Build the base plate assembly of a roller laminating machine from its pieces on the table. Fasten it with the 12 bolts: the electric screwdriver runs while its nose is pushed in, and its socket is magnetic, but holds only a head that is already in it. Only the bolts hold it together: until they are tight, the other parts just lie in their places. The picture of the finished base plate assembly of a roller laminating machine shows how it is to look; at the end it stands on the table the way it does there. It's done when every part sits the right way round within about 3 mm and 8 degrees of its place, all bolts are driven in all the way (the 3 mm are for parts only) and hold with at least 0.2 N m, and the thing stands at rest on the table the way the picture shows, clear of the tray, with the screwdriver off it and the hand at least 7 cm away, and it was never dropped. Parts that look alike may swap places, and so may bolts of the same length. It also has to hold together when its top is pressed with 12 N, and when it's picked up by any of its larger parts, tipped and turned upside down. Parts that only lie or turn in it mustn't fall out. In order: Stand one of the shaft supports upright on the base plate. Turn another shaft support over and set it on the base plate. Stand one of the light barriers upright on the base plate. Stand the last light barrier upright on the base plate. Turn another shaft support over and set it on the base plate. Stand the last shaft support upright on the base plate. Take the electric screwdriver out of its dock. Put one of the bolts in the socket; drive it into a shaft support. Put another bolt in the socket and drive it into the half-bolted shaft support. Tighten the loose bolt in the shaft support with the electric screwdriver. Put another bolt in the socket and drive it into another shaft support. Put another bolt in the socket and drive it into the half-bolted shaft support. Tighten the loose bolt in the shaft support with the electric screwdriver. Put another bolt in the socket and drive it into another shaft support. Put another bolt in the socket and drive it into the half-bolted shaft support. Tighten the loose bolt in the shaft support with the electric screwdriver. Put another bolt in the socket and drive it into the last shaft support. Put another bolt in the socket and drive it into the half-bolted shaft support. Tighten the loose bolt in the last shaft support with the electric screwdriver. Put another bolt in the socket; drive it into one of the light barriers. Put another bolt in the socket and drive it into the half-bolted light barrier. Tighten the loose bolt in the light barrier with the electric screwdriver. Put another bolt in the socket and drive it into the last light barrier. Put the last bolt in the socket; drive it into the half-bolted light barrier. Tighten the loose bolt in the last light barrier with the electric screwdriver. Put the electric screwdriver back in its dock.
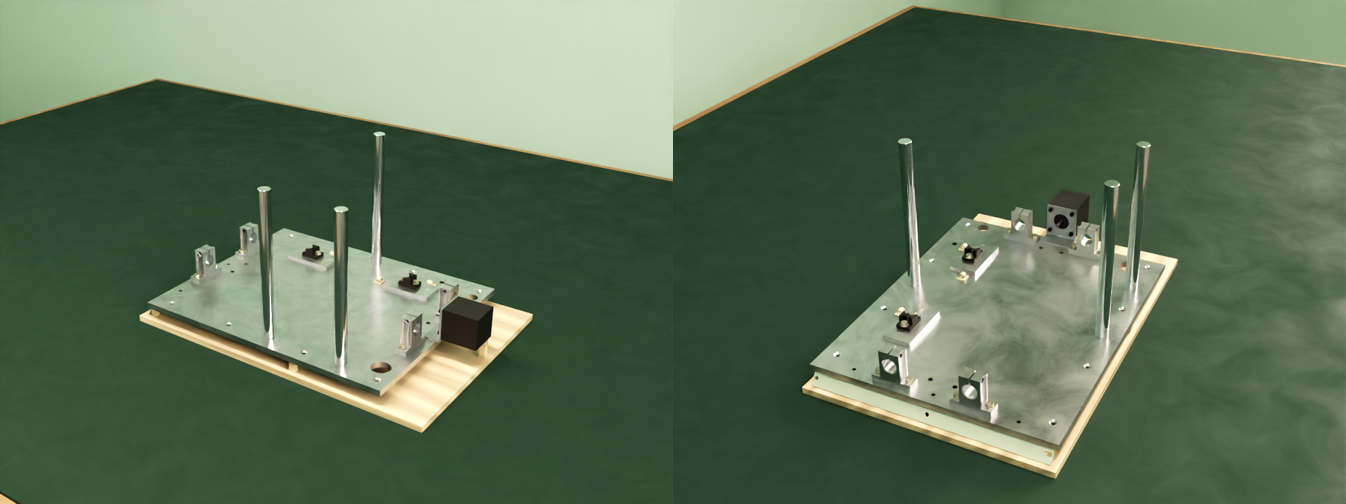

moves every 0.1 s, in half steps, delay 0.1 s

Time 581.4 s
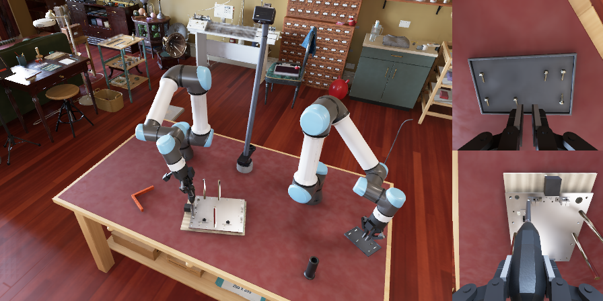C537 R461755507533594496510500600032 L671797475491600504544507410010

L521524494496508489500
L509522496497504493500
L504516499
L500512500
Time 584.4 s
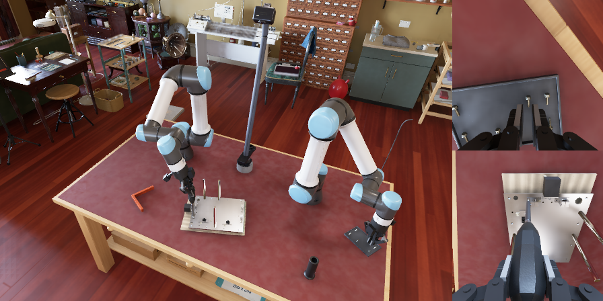C537 R461757508533594496510500600032 L677804474500600500538500407010

hold
hold
hold
hold
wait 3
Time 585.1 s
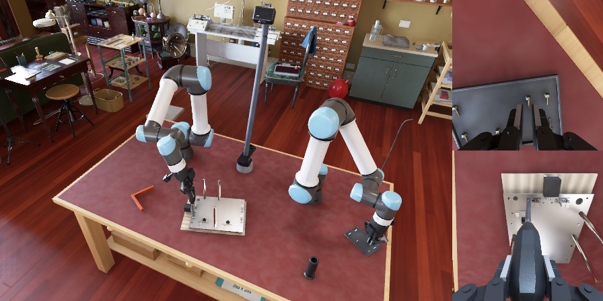C537 R461758508533594496510500600032 L677804474500600500538500407010

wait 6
R500500500
R500502500
R500504500
R500504500
R500504500
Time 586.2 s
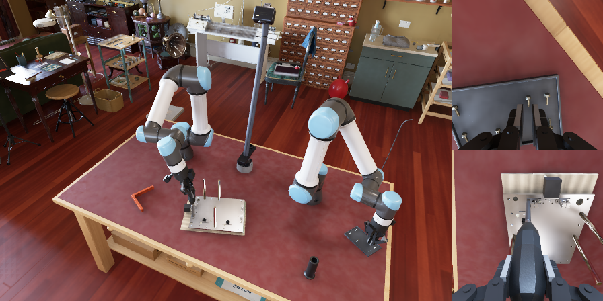C537 R461758508533594496510500600032 L677804474500600500538500407010

R503502501
R504500500
R502500499
R498500501
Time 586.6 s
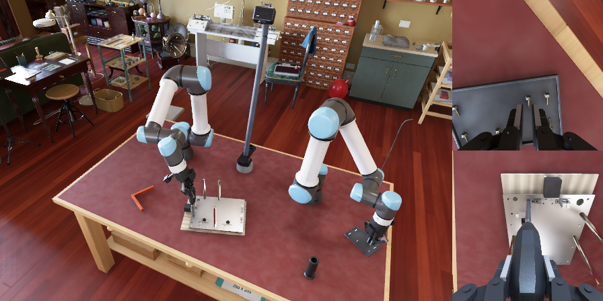C537 R462759508533594496510500600032 L677804474500600500538499407010

R494500500
hold
hold
R502502499
